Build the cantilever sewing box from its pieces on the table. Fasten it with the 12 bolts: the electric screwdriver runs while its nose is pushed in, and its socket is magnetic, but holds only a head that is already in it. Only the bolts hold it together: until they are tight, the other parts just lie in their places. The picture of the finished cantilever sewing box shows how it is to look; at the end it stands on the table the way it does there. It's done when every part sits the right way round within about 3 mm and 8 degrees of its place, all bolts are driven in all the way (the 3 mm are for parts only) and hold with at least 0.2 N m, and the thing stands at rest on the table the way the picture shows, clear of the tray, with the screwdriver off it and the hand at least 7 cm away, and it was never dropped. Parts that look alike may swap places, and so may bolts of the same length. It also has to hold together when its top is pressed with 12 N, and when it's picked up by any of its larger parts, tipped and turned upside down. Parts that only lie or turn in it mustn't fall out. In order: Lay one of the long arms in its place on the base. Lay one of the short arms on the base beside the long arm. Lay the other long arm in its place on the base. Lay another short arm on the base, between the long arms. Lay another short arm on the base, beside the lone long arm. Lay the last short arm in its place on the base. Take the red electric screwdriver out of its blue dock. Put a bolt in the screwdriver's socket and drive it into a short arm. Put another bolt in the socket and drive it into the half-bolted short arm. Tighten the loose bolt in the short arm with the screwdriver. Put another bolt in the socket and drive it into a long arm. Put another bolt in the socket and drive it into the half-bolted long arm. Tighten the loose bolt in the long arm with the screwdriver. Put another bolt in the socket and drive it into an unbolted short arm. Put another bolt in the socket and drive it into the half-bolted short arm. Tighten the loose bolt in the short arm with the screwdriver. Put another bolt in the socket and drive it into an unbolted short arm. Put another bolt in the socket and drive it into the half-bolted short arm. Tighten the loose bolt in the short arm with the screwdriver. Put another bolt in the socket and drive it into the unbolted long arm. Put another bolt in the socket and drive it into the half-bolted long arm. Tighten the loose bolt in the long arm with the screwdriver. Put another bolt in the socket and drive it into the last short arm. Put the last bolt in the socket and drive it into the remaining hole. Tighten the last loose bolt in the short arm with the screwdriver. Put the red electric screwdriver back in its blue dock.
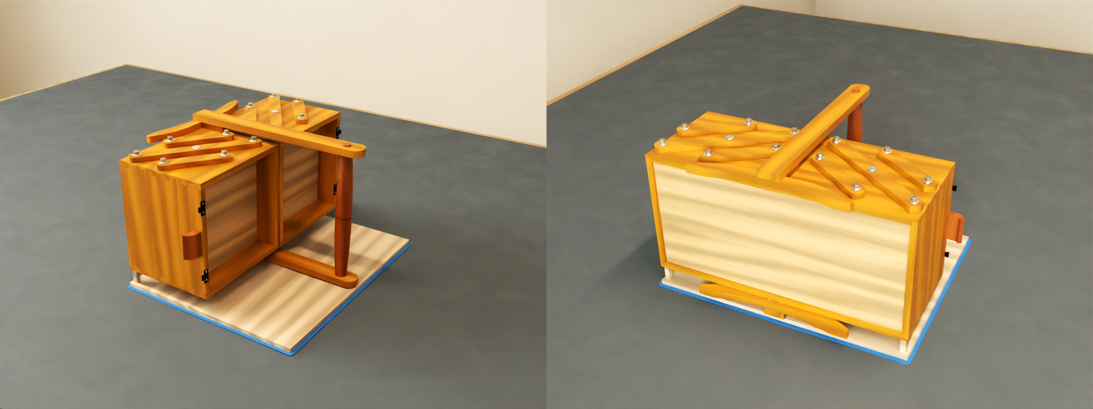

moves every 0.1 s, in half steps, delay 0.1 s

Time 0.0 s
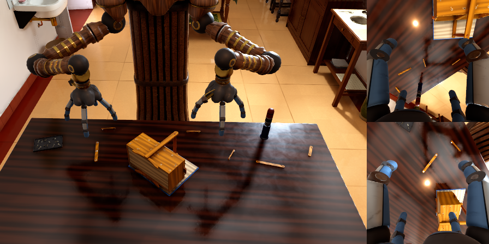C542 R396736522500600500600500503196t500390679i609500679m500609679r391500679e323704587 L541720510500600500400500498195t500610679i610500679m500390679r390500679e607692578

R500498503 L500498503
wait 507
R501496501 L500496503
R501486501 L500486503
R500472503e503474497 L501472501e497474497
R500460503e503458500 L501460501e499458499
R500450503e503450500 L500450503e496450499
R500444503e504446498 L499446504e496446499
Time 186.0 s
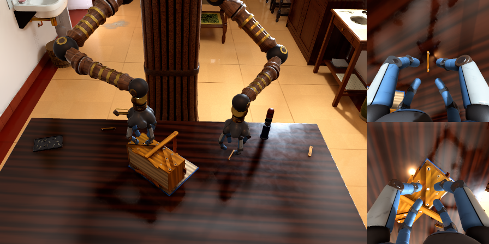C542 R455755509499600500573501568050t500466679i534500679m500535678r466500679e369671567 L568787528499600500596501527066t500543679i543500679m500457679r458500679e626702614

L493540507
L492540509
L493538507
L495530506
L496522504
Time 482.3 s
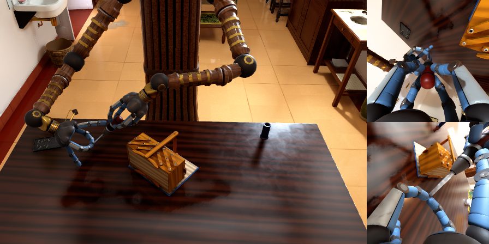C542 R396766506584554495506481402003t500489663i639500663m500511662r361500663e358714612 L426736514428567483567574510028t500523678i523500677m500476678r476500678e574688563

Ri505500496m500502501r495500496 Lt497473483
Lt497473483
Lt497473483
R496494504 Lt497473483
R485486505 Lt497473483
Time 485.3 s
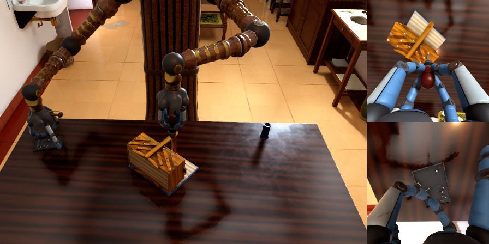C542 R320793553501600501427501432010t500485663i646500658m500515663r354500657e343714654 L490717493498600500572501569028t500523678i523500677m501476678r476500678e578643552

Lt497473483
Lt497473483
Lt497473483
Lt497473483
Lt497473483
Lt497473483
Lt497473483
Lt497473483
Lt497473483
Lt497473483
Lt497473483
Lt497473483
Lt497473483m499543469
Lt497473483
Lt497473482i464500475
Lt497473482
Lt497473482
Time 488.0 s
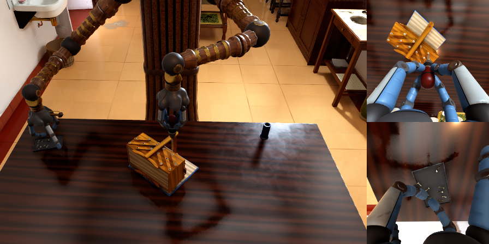C542 R320793553501600501427501432010t500485663i646500658m500515663r354500657e343714654 L490717492498600500572501569028t500523678i523499677m501476678r476499678e578643552

Lt497473483
Lt497473483
Lt497473483
Lt497473483
Lt497473483
Lt497473483
Lt497473483
Lt497473483
Lt497473483
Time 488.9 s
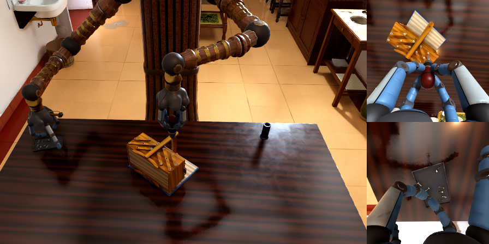C542 R320793553501600501427501432010t500485663i646500658m500515663r354500657e343714654 L490717492498600500572501569028t500523678i523499677m501476678r476499678e578643552

Lt497473483
Lt497473483
Lt497473483
Lt497473483
Lt497473483
Lt497473483
Lt497473483r541498471
Lt497473483
Lt497473483
Lt497473483
Lt497473483
Lt497473483
L501498501t497473483
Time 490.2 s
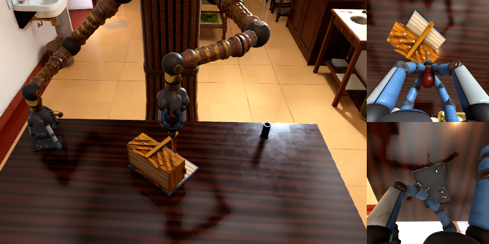C542 R320793553501600501427501432010t500485663i646500658m500515663r354500657e343714654 L490717492498600500572501569028t500523678i523499677m501476678r476499678e578643552

L501502501t497473483
L500506503t497473483
L500508503t497473483
L500508503t497473483
L501508501t497473483
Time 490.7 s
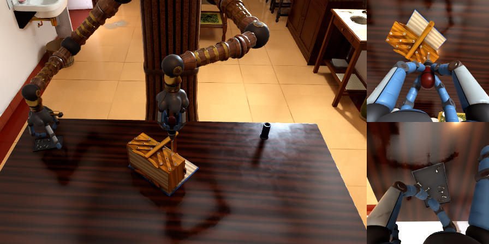C542 R320793553501600501427501432010t500485663i646500658m500515663r354500657e343714654 L490719492498600500572501569028t500523678i523499677m501476678r476499678e578644552

L503504503t497473483
L503500503t497473483
Lt497473483r541498470
Lt497473483
Lt497473483
Lt497473483r541498471
Lt497473483
Lt497473483
Lt497473483m498543469
Lt497473483
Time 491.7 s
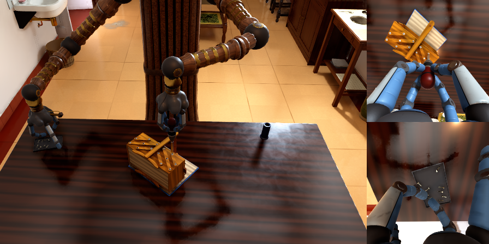C542 R320793553501600501427501432010t500485663i646500658m500515663r354500657e343714654 L490720492498600500572501569028t500523678i523499677m501476678r476499678e578645552

Lt497473483
Lt497473483m499542469
Lt497473483
Lt497473483
Lt497473483m499543469
Lt497473483
Lt497473483
Lt497473483
Lt497473483
Lt497473483
Lt497473483
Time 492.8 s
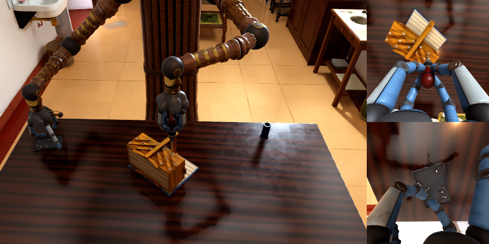C542 R320793553501600501427501432010t500485663i646500658m500515663r354500657e343714654 L490720492498600500572501569028t500523678i523499677m501476678r476500678e578645552

Lt497473483
Lt497473483
Lt497473483
Lt497473483
Lt497473483
Lt497473483
Lt497473483
Lt497473483
L502498504t497473483
L503500506t497473483
L503502503t497473483
L503500503t497473483
Lt497473483e491496498
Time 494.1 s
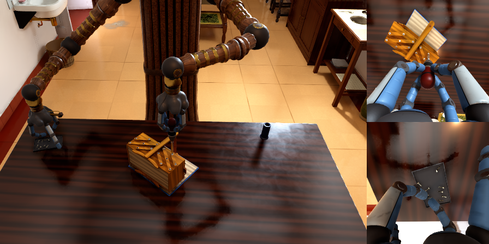C542 R320793553501600501427501432010t500485663i646500658m500515663r354500657e343714654 L490721492498600500572501569028t500523678i523499677m501476678r476500678e578646552

L503498503t497473483i464501475
L501500501t497473483
L502502504t497473483
L502500504t497473483
L503500503t497473483
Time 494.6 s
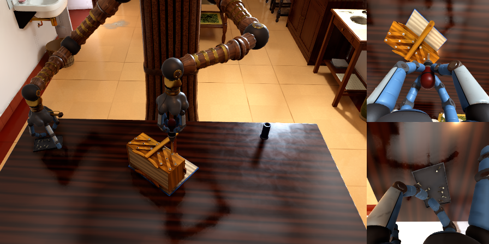C542 R320793553501600501427501432010t500485663i646500658m500515663r354500657e343713654 L490722492498600500572501569028t500523678i523500677m501476678r476499678e578646552

L501500501t497473483
L501502501t497473483
Lt497473483
L502500504t497473483
Lt497473483
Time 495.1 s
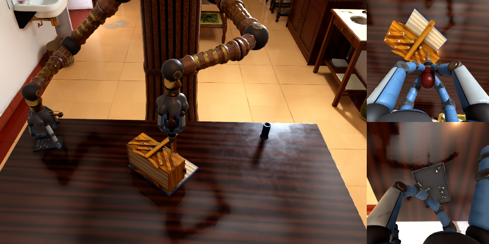C542 R320793553501600501427501432010t500485663i646500658m500515663r354500657e343713654 L490723492498600500572501569028t500523678i523500677m501476678r476499678e578646552

L503500503t497473483m498542469
Lt497473483
L503500503t497473483
Lt497473483
Lt497473483
Lt497473483
Lt497473483
Lt497473483
Lt497473483
Lt497473483
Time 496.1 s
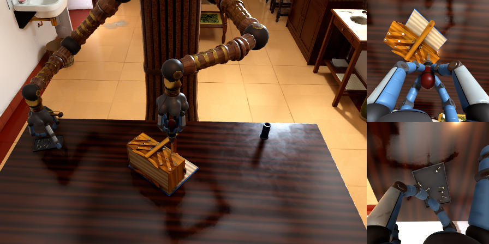C542 R320793553501600501427501432010t500485663i646500658m500515663r354500657e343713654 L490723492498600500572502569028t500523678i523499677m500476678r476500678e578646552

Lt497473483
Lt497473483
Lt497473483
Lt497473483
Lt497473483
Lt497473483
Lt497473483
Lt497473483
Lt497473483
Lt497473483
Lt497473483
Lt497473483
Lt497473483
Lt497473483
Lt497473483
Lt497473483
Lt497473483
Lt497473483
L503498503t497473483
L503492503t497473483
L503490503t497473483m499543469
Lt497473483m499543468
Lt497473483
Lt497473483m499543469
Lt497473483
